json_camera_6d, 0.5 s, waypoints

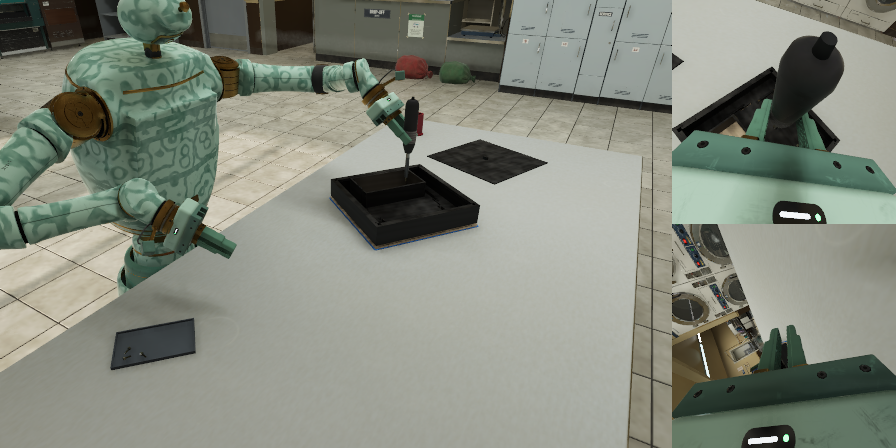R -225 53 967, 86 48 17, -49 68 55, 10. L 192 -229 1219, 65 76 2, -48 44 -76, 35. Base. Camera 1407, 0 -87 -50
{"right": {"position": [-0.225, 0.053, 0.967], "rotation": [-0.147, 0.552, -0.821, -0.488, 0.681, 0.545], "gripper": 0.010}, "left": {"position": [0.192, -0.229, 1.219], "rotation": [0.587, -0.484, -0.649, -0.480, 0.437, -0.761], "gripper": 0.035}, "base": [0.000, 0.000, 0.000]}

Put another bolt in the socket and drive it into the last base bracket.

{"right": {"position": [-0.260, 0.086, 0.931], "rotation": [-0.607, 0.729, -0.317, -0.303, 0.157, 0.940], "gripper": 0.010}, "left": {"position": [0.283, -0.239, 1.272], "rotation": [0.602, -0.522, -0.604, -0.403, 0.454, -0.795], "gripper": 0.026}, "base": [0.000, 0.000, 0.000]}
